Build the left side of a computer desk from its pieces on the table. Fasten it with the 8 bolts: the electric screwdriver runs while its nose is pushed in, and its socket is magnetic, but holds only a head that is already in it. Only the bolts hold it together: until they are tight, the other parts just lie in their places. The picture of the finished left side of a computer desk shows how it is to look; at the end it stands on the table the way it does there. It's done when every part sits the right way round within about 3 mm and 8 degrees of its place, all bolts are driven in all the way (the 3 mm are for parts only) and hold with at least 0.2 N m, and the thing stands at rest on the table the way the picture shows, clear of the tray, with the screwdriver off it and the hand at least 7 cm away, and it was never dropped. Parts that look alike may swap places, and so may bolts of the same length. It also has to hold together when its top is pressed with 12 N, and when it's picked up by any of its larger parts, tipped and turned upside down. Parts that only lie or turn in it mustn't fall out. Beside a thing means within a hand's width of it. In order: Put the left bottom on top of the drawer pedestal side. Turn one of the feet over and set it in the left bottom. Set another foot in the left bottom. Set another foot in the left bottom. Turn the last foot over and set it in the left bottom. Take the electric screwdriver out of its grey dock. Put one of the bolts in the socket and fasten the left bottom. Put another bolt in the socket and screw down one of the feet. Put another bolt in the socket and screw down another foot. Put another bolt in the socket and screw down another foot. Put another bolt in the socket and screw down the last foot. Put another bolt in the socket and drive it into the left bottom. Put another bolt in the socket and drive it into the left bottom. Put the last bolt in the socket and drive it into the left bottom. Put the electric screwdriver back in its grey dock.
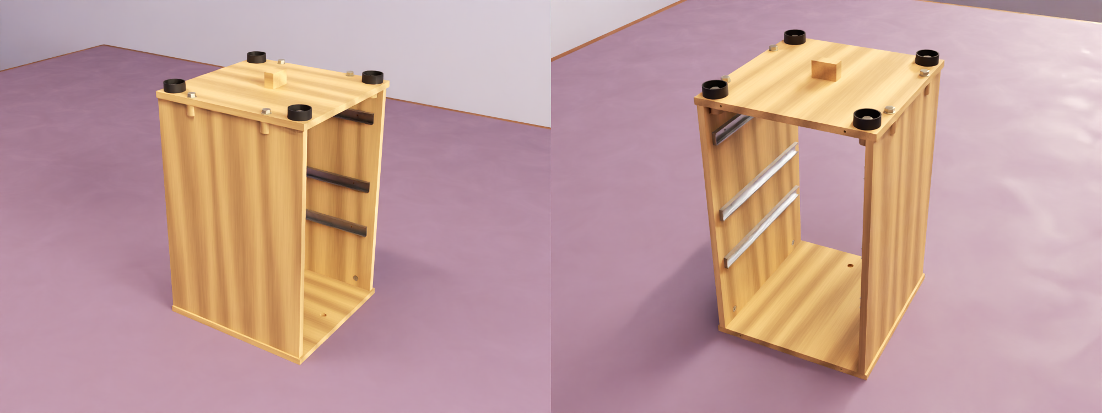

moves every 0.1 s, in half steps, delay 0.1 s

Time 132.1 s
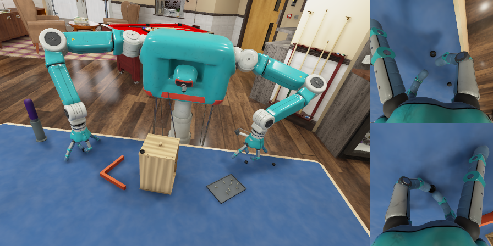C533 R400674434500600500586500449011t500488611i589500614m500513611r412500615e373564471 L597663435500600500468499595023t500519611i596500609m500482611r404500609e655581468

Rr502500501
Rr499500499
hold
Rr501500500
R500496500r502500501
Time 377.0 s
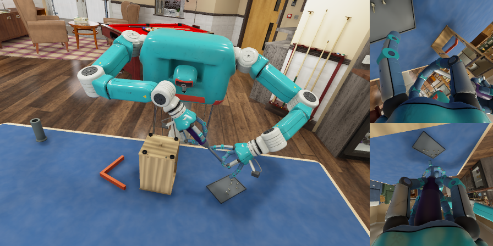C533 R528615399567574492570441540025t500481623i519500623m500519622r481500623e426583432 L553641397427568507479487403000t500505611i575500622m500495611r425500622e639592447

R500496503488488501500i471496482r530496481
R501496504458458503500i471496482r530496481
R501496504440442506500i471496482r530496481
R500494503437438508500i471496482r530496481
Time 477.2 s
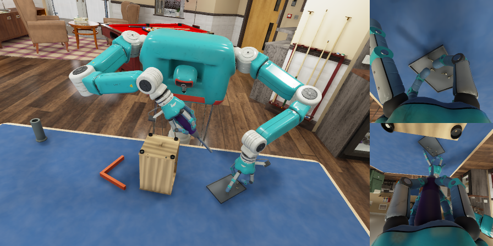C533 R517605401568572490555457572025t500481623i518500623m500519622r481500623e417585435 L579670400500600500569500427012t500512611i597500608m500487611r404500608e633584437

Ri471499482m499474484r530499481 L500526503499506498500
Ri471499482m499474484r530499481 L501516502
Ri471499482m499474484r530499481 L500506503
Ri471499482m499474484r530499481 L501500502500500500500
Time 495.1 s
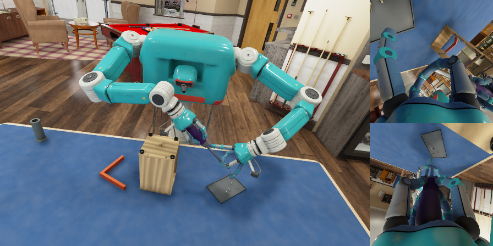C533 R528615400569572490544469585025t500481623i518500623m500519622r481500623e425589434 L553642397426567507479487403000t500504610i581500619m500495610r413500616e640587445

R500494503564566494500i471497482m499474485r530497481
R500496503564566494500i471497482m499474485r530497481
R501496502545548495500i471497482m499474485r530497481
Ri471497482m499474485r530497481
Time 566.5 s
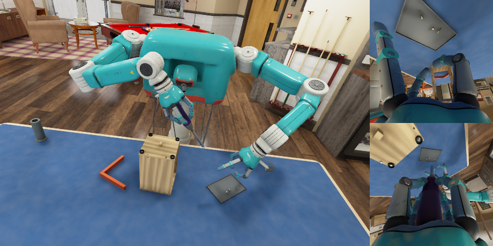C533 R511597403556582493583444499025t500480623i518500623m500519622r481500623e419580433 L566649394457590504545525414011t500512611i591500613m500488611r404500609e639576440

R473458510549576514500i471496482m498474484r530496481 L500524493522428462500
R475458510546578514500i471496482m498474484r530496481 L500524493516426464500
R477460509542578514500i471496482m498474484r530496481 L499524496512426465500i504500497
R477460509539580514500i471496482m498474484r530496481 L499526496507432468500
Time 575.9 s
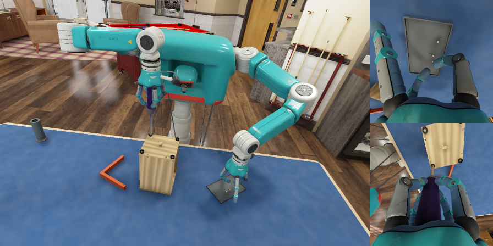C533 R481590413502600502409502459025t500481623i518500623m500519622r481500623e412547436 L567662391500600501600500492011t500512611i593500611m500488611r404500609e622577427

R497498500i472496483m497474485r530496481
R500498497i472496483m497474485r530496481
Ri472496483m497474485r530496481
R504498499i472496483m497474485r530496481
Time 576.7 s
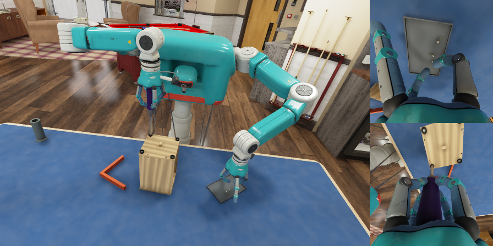C533 R481590413502600502409503459025t500481623i518500623m500519622r481500623e412547436 L567662391500600501600500492011t500512611i593500611m500488611r404500609e622577427

Ri472496483m497474485r530496481
Ri472496483m497474485r530496481
Ri472496483m497474484r530496481
Ri472496483m497474484r530496481
Ri472496483m497474484r530496480
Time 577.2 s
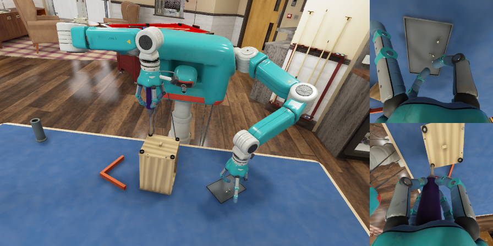C533 R480590413502600502409503459025t500481623i518500623m500519622r481500623e412547436 L567662391500600501600500492011t500512611i593500611m500488611r404500609e622577427

Ri472496483m497474484r530496480
Ri472496483m497474484r530496480
R501496502i472496483m497474484r530496480
R501492502i472496483m497474484r530496480
R500486500i472496483m497474484r530496480
R500480500i472496483m497474485r530496481
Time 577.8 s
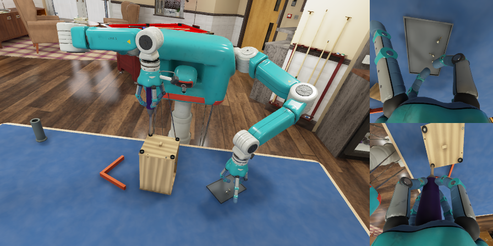C533 R480590413502600502409503459025t500481623i518500623m500519622r481500623e412547436 L567662391500600501600500492011t500512611i593500611m500488611r404500609e622577427

R501476502i472496483m497474484r530496481
R501476502i472496483m497474484r530496481
R501482502i472496483m497474484r530496481
R501488502i472496483m497474484r530496481
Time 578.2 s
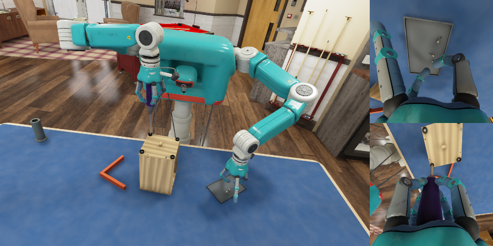C533 R481586412502600502409503459025t500481623i518500623m500519622r481500623e413545436 L567662391500600501600500492011t500512611i593500611m500488611r404500609e622577427

R501490502i472496483m497474484r530496481
Ri472496483m497474484r530496481
Ri472496483m497474484r530496481
Ri472496483m497474484r530496481
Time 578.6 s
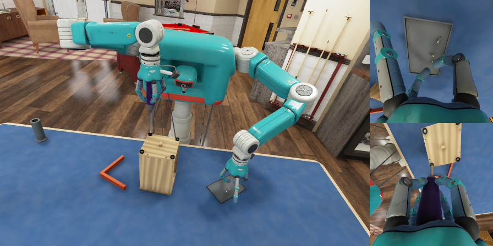C533 R481585412502600502409503459025t500481623i518500623m500519622r481500623e413544436 L567662391500600501600500492011t500512611i593500611m500488611r404500609e622577427

Ri472496483m497474484r530496481
Ri472496483m497474484r530496481
Ri472496483m497474484r530496481
Ri472496483m497474484r530496481
Ri472496483m497474484r530496481
Ri472496483m497474484r530496481
Ri472496483m497474484r530496481
Ri472496483m497474484r530496481
Ri472496483m497474484r530496481
Ri472496483m497474484r530496481
Ri472496483m497474484r530496481
Ri472496483m497474484r530496481
Ri472496483m497474484r530496481
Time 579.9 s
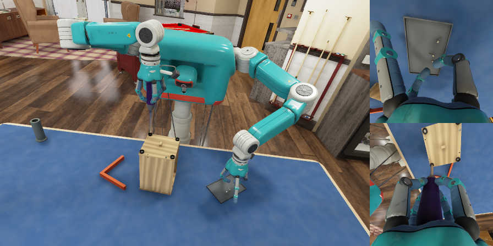C533 R481585412502600502409503459025t500481623i518500623m500519622r481500623e413544436 L567662391500600501600500492011t500512611i593500611m500488611r404500609e622577427

Ri472496483m497474484r530496481
Ri472496483m497474484r530496481
Ri472496483m497474484r530496481
Ri472496483m497474484r530496481
Ri472496483m497474484r530496481
Ri472496483m497474484r530496481
Ri472496483m497474484r530496481
Ri472496483m497474484r530496481
Ri472496483m497474484r530496481
Ri472496483m497474484r530496481
Ri472496483m497474484r530496481
Ri472496483m497474484r530496480
Ri472496483m497474484r530496480
Ri472496483m497474484r530496481
Ri472496483m497474484r530496481
Ri472496483m497474484r530496481
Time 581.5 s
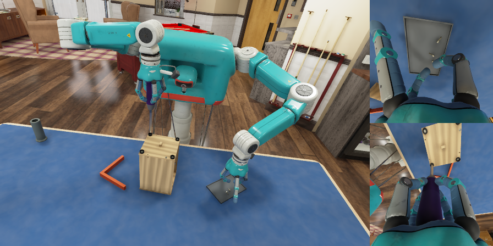C533 R481585412502600502409503459025t500481623i518500623m500519622r481500623e413544436 L567662391500600501600500492011t500512611i593500611m500488611r404500609e622577427

R500498503i472496483m497474484r530496480
R498500504i472496483m497474484r530496480
R498504504i472496483m497474484r530496481
R498508504i472496483m497474484r530496481
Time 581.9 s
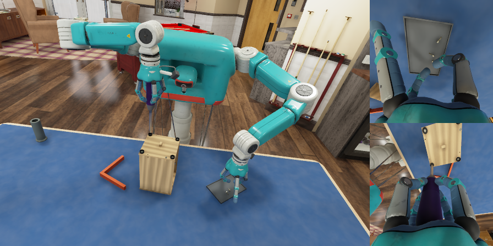C533 R480586413502600502409503459025t500481623i518500623m500519622r481500623e412545436 L567662391500600501600500492011t500512611i593500611m500488611r404500609e622577427

R500508503i472496483m497474484r530496481
R501506502i472496483m497474484r530496480
R501506502i472496483m497474484r530496480
R500504503i472496483m497474484r530496481
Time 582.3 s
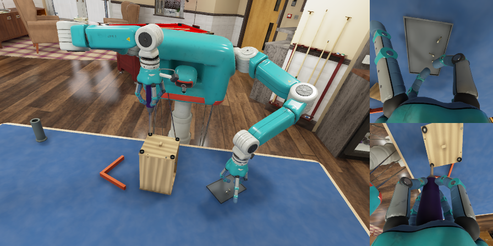C533 R480588413502600502409503459025t500481623i518500623m500519622r481500623e412546436 L567662391500600501600500492011t500512611i593500611m500488611r404500609e622577427

R500502503i472496483m497474484r530496481
Ri472496483m497474484r530496481
Ri472496483m497474484r530496480
Ri472496483m497474484r530496480
Ri472496483m497474484r530496481
Ri472496483m497474484r530496481
Ri472496483m497474484r530496481
Ri472496483m497474484r530496480
Ri472496483m497474484r530496480
Ri472496483m497474484r530496481
Ri472496483m497474484r530496481
Ri472496483m497474484r530496480
Ri472496483m497474484r530496480
Ri472496483m497474484r530496480
Ri472496483m497474484r530496481
R500498503i472496483m497474484r530496481
R500502503i472496483m497474484r530496480
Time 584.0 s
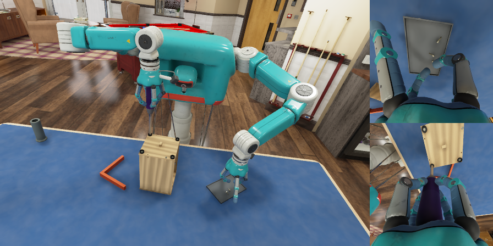C533 R480589413502600502409503459025t500481623i518500623m500519622r481500623e412547436 L567662391500600501600500492011t500512611i593500611m500488611r404500609e622577427

R500504503i472496483m497474484r530496480
R501504502i472496483m497474484r530496480
R500508500i472496483m497474484r530496481
R500508500t499519490i472496483m497474484r530496481
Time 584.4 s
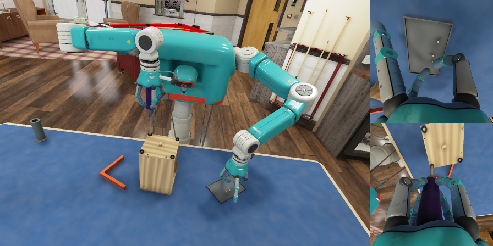C533 R480590413502600502409503459025t500481623i518500623m500519622r481500623e412547436 L567662391500600501600500492011t500512611i593500611m500488611r404500609e622577427

R501506502t499519490i472496483m497474484r530496481
Rt499519490i472496483m497474484r530496481
R501504504i472496484m497474485r530496481
Ri472496484m497474485r530496481
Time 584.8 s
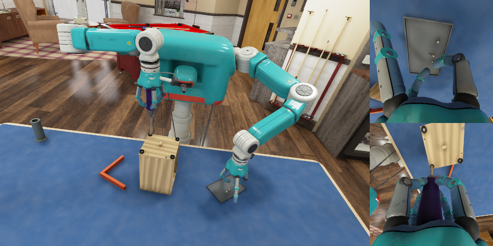C533 R481591412502600502409503459025t500481623i518500623m500519622r481500623e412547435 L567662391500600501600500492011t500512611i593500611m500488611r404500609e622577427

R498504504t499520489i472496483m497474484r530496481
R497504502t499520489i472496483m497474484r530496481
R496504501t499519490i472496483m497474484r530496481
Rt499519490i472496483m497474484r530496481
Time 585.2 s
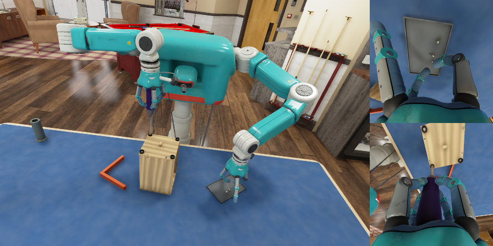C533 R480591413502600502409503459025t500481623i518500623m500519622r481500623e411547436 L567662391500600501600500492011t500512611i593500611m500488611r404500609e622577427

R499504498t499519490i472496483m497474484r530496481
Rt499519490i472496484m497474485r530496481
R502504499i472496483m497474484r530496481
R501506502i472496483m497474484r530496481
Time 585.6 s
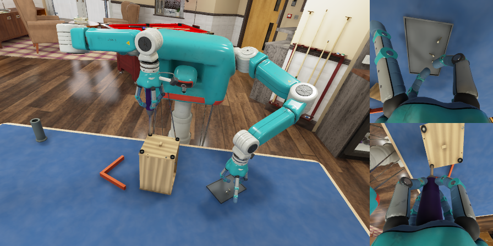C533 R480591412502600502409503459025t500481623i518500623m500519622r481500623e412548436 L567662391500600501600500492011t500512611i593500611m500488611r404500609e622577427

R500508503t499520489i472496483m497474484r530496481
R498510504t499520489i472496483m497474484r530496481
R500510503t499519490i472496483m497474484r530496481
R500512503500500500500t499519490i472496483m497474484r530496481
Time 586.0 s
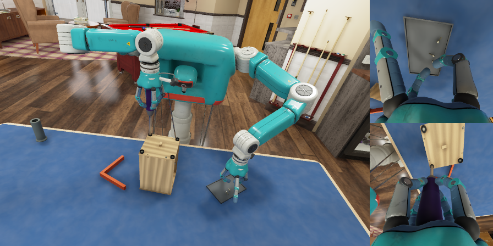C533 R480592413502600502409503459025t500481623i518500623m500519622r481500623e411548436 L567662391500600501600500492011t500512611i593500611m500488611r404500609e622577427

R496514505499500498500t499519490i472496483m497474484r530496481
R493514507498500497500t499519490i472496483m497474485r530496481
R494516509495500496500t499519490i472496483m497474485r530496481
R494516509495500496500t499519490i472496483m497474485r530496481
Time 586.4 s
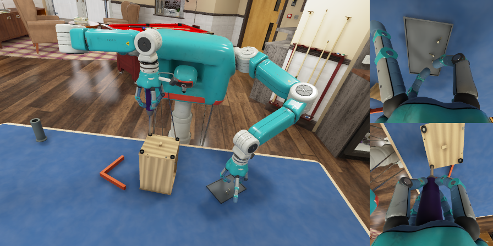C533 R480592413504600499409503459025t500481623i518500623m500519622r481500623e409548437 L567662391500600501600500492011t500512611i593500611m500488611r404500609e622577427

R493516507497500495500t500520489i471500482m500473484r530500482
R495516506497500495500
R495518506495500496500
R495518506
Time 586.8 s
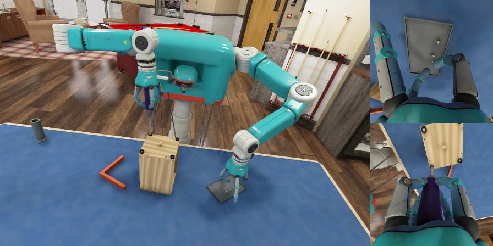C533 R479592415507600495409504458025t500481623i518500623m500519622r481500623e406549438 L567662391500600501600500492011t500512611i593500611m500488611r404500609e622577427

hold
R498518501502500499500
hold
hold
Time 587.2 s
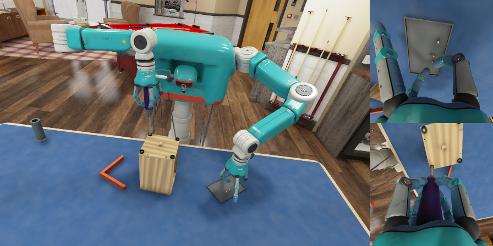C533 R478592415509599493409505458025t500481622i518500623m500519622r481500623e405549439 L567662391500600501600500492011t500512611i593500611m500488611r404500609e622577427

hold
hold
hold
hold
